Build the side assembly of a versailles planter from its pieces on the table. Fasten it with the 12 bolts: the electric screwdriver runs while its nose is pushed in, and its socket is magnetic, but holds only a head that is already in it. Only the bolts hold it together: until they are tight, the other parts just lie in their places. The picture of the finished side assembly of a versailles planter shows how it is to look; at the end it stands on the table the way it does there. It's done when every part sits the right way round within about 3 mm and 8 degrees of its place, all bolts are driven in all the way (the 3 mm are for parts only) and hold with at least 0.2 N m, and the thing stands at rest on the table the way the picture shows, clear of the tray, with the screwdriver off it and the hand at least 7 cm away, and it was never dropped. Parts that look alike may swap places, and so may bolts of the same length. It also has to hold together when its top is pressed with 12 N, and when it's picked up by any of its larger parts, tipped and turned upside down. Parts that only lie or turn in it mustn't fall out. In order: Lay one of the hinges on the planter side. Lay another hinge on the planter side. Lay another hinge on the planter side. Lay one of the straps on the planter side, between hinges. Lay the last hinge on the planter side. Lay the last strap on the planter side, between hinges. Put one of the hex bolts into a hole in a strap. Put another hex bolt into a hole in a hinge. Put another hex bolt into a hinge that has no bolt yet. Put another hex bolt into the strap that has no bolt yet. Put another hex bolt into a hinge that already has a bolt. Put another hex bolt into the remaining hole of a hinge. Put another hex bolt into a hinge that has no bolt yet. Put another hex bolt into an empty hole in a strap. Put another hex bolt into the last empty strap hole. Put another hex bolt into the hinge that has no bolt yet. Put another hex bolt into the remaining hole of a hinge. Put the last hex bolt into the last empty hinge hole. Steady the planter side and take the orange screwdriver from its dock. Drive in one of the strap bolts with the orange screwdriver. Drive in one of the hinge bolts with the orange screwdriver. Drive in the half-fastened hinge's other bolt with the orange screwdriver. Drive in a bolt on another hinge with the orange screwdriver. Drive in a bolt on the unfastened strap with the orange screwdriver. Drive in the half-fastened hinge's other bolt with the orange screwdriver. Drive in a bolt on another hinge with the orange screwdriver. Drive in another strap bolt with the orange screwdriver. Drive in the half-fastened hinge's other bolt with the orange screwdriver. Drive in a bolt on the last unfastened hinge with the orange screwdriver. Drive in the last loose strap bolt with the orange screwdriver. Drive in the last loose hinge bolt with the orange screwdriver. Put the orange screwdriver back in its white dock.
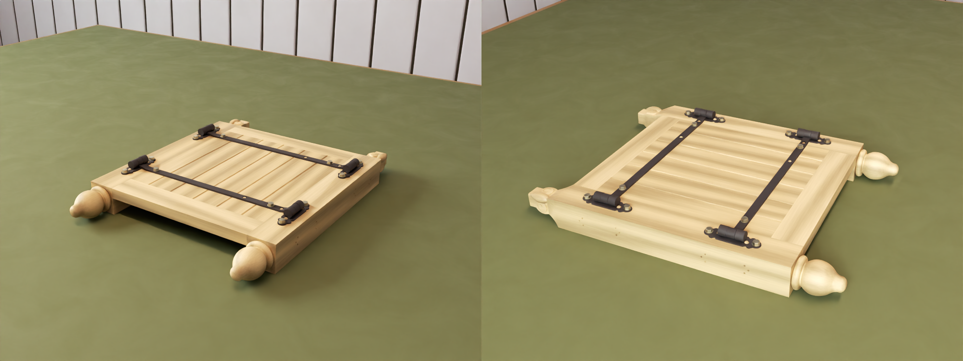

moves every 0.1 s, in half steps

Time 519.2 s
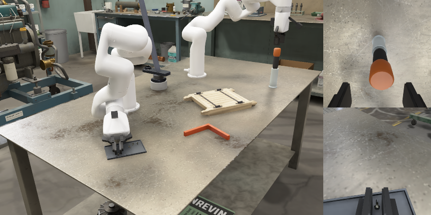C523 R458642489515543411401500483011e471550536 L662583665500600500437500423062e613539757

R500504500500502500494
R500504500500502500494
R500504500502500500494
R502504500502498500495
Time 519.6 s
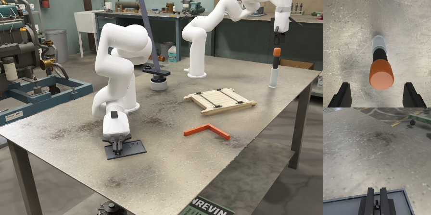C523 R458642489515543411401500484007e471550536 L662583665500600500437500423062e613539757

R504502502
hold
hold
R502504500
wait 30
